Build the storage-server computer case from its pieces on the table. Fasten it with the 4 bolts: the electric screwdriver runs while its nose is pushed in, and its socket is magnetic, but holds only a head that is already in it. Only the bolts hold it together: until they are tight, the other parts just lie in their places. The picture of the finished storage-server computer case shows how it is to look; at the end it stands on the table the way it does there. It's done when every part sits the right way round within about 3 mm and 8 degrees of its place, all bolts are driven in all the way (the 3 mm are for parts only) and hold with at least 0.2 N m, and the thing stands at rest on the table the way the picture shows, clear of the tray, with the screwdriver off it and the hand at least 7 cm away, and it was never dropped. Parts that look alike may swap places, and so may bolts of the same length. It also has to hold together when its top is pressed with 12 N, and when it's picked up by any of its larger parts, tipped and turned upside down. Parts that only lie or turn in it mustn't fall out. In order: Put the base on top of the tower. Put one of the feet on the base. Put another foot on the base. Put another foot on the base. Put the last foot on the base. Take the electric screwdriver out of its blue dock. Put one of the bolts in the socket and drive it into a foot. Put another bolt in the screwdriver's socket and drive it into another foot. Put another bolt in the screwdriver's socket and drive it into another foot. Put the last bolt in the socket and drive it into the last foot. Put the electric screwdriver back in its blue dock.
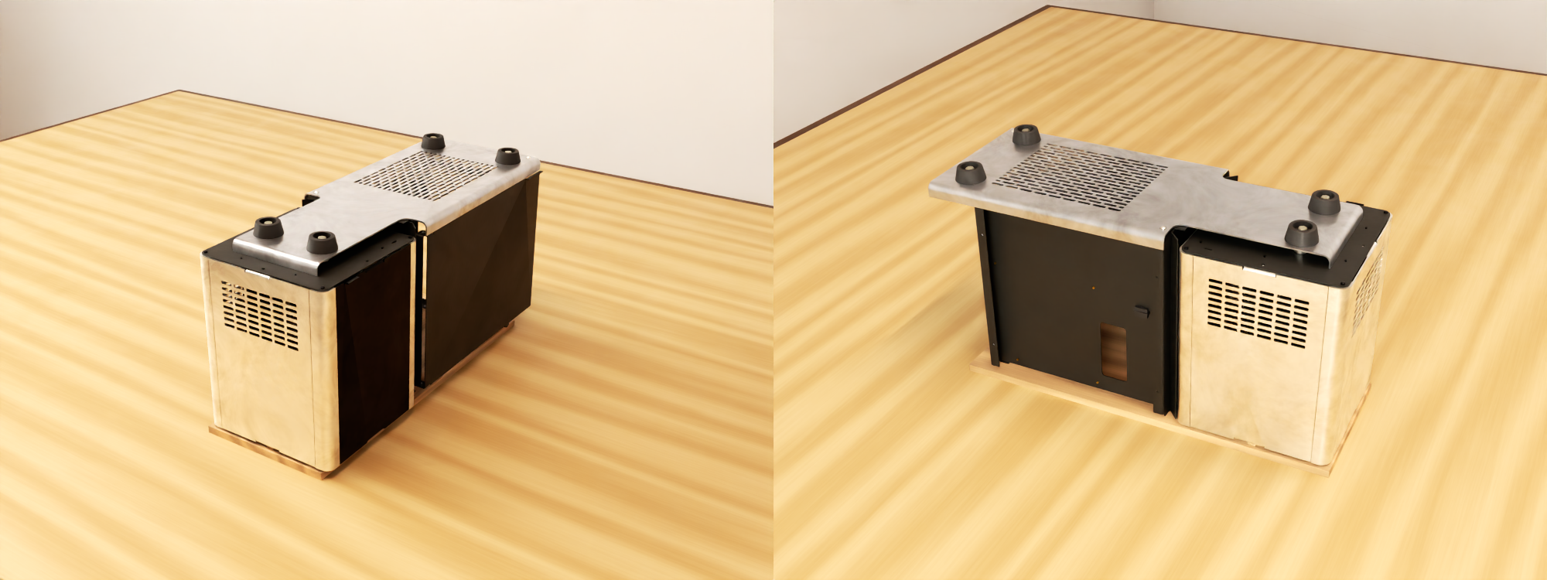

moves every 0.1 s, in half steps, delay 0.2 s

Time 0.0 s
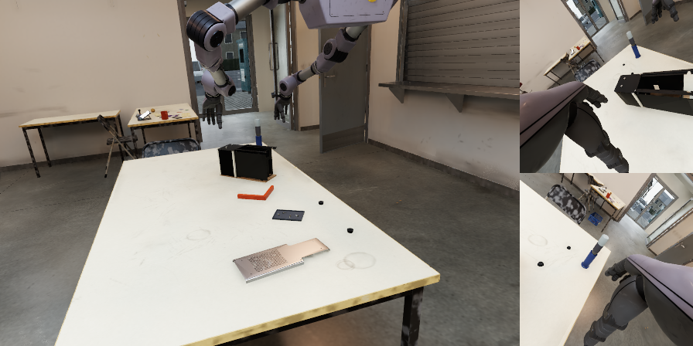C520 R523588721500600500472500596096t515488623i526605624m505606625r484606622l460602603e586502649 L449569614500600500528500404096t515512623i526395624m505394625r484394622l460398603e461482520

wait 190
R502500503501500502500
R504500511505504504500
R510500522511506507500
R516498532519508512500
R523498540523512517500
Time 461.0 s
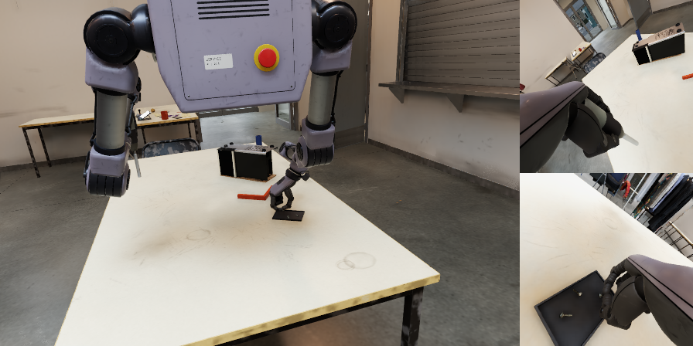C520 R512647547505600496401505491000t516540608i521552609m505544565r488542558l473539553e536569480 L387561529499600504514505401025t515480624i522439625m505441625r488457556l472460551e402568444

R492470518491534492500 L560520516524528502500
R491472521491534492500 L559520514523528500500
R492474523492532493500 L558520513524528498500
R491472524490532494500 L560522512523528496500
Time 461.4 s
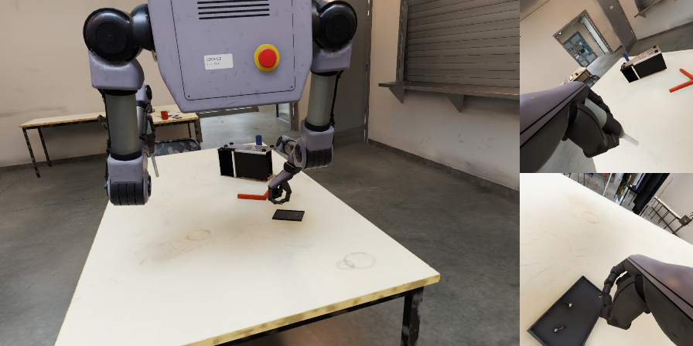C520 R510641549509599487402511515000t516540608i521552609m505544565r488542558l473539553e534569478 L400566533500598521494521403025t515480624i522439625m505441625r488457556l472460551e417573438

R491472524490534494500i500496498 L563522512525528495500
R493472527488534495500 L566522518525528495500
R492474526488534495500 L564522519524528493500
R492476526489532497500t501503499 L559522519523528492500
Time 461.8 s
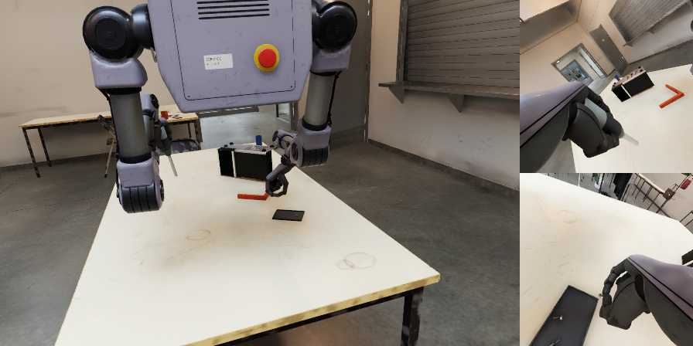C520 R509635554510597478409518537000t516540608i521552609m505544565r488542558l473539553e532569480 L413570536507593537476538411025t515480624i522439625m505441625r488457556l472460551e426574431

R490478522489534497500 L557524515522528490500
R491478521489532497500 L557522515522528490500
R492476523488532500500 L561522518521528488500
R493476525488534500500 L560522521520528486500
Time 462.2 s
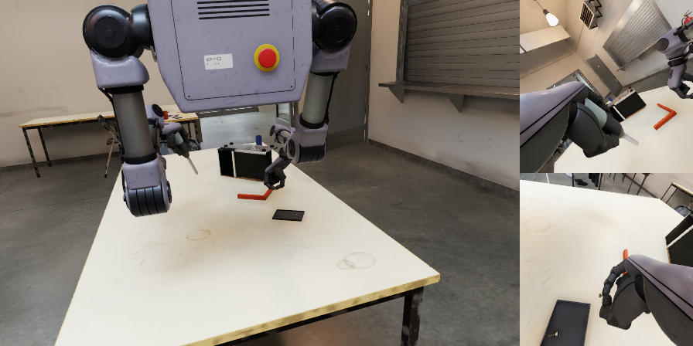C520 R507630559505594467421524557000t516540608i521551609m505544565r488542558l473539553e530567484 L427575540521585549461553425025t515480624i522439625m505441625r488457556l472460551e430575428

R493476525488534500500 L560522521520528486500
R492478523487534501500 L560522521520530486500
R494478522488532503500 L560522521519530485500
R495476524489534504500 L560524521518530483500
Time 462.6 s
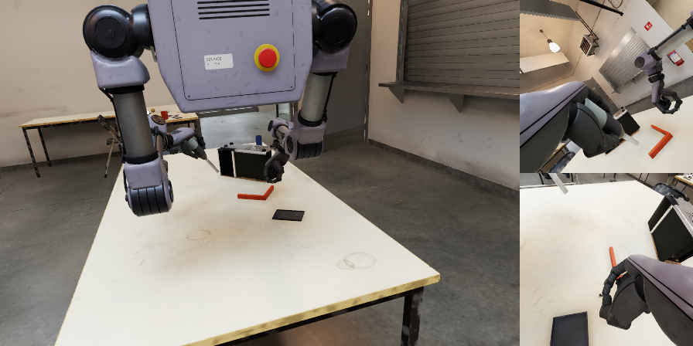C520 R506625563497592460435529570000t516540608i521551609m505544565r488542558l473539553e529565487 L439579544536575555454566440025t515480624i522439625m505441625r488457556l472460551e431575429

R493476525489534504500 L559526522515528482500
R492476523489534504500 L556526521515528482500
R492476523489534504500 L557526523515530482500
R496478521490532506500 L557524523514530480500
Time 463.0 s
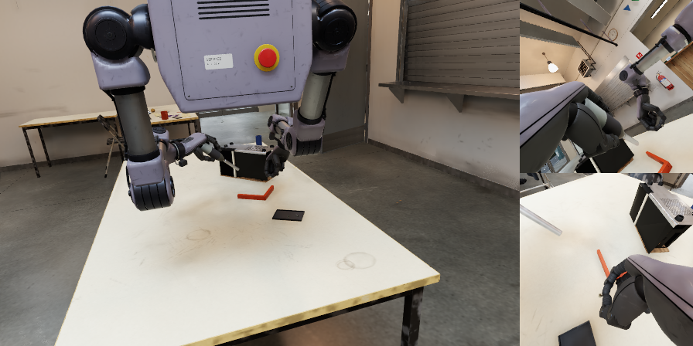C520 R504620567484587454453535581000t516540608i521551609m505544565r488542558l473539553e529563491 L452584548555563555451578460025t515480624i522439625m505441625r488457556l472460551e430574437

R498482517491526505500 L549518518511524482500
R500486512495520503500 L536512511507518489500
R498492504497512502500 L519506505503510494500
L505500501501504497500
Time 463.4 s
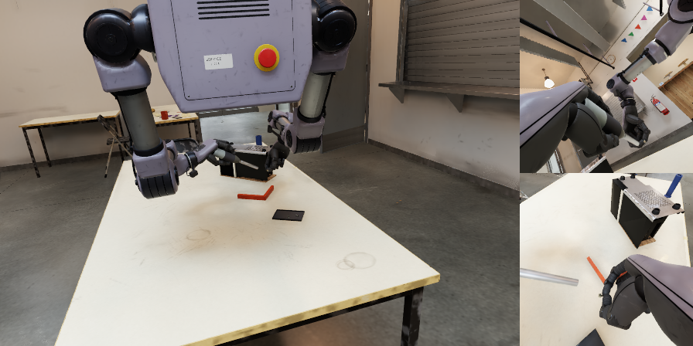C520 R502615572469582452474541588000t516540608i521551609m505544565r488542558l473539553e529562493 L467590553574547548457588479025t515480624i522439625m505441625r488457556l472460551e430572450

L500498500500502500500
hold
hold
hold
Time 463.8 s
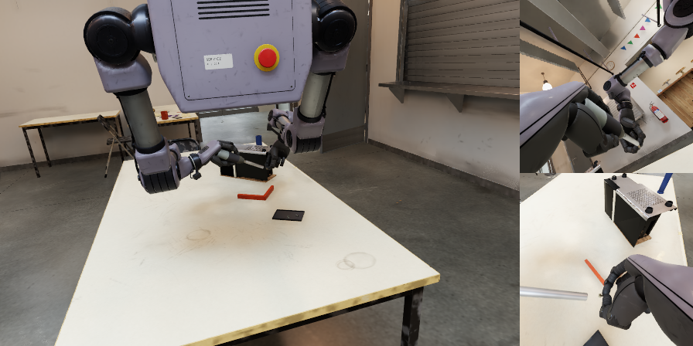C520 R502614573465581453478542588000t516540608i521551609m505544565r488542558l473539553e529562493 L469591553577544545459589483025t515480624i522439625m505441625r488457556l472460551e430570453

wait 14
Lt506459483m500516491
hold
Lt506459484
hold
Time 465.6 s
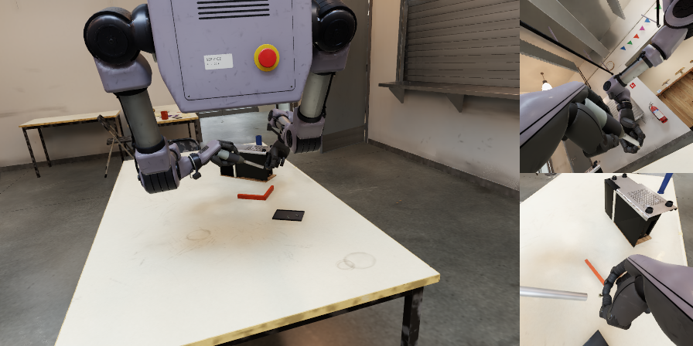C520 R502614573465581453478542588000t516540608i521551609m505544565r488542558l473539553e529562493 L469591553578545545459589483025t515480624i522439625m505441625r488457556l472460551e430570453

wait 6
Lt505459484
hold
hold
Lm500516492
hold
hold
R498498501503502501500
R498498501506504503500
R499498498512510509500
R501498495520514514500
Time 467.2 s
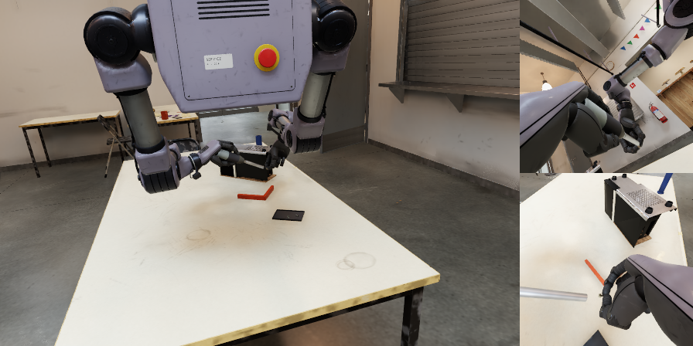C520 R502614573465581454478541589000t516540608i521551609m505544565r488542558l473539553e529562493 L469591553578545545459589483025t515480624i522439625m505441625r488457556l472460551e430570453

R500500493523518517500
R499500494525520516500
R497500495525518516500
R497498495526518517500
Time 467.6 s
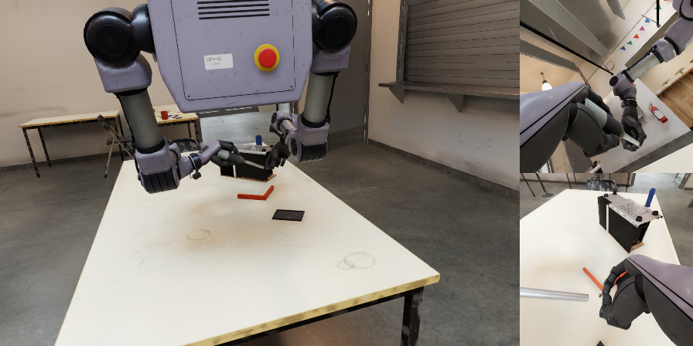C520 R501613572454583468484528595000t516540608i521551609m505544565r488542558l473539553e532567484 L469591553578545545459589483025t515480624i522439625m505441625r488457556l472460551e430570453

R499498494524518518500
R499500494523520517500 Lt504459484
R499500494525520516500
R498500492526518517500
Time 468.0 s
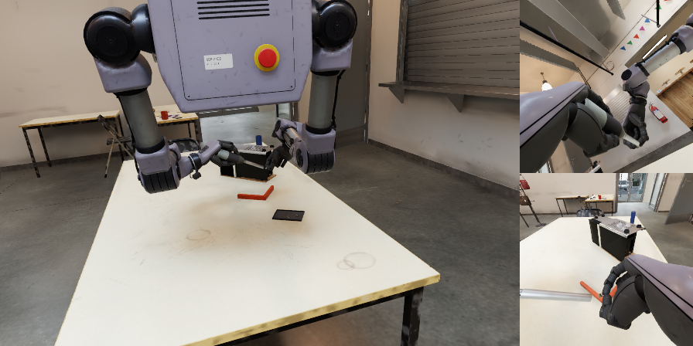C520 R500613572442581490495508600000t516540608i521551609m505544565r488542558l473539553e535572471 L469591553578545545459589483025t515480624i522439625m505441625r488457556l472460551e430570453

R499498494526518517500
R497498495526520517500
R497500495525520516500
R496500493523518517500
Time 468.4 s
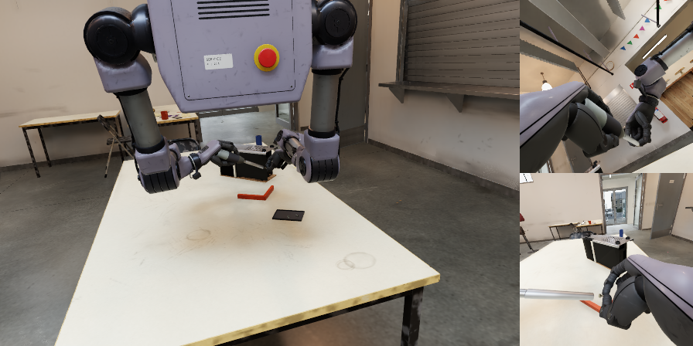C520 R500612572433573513509490599000t516540608i521551609m505544565r488542558l473539553e535574460 L469591553578545545459589483025t515480624i522439625m505441625r488457556l472460551e430570453

R499500494522516515500 Lt505459484
R501500497516512512500
R499502498508508507500
hold
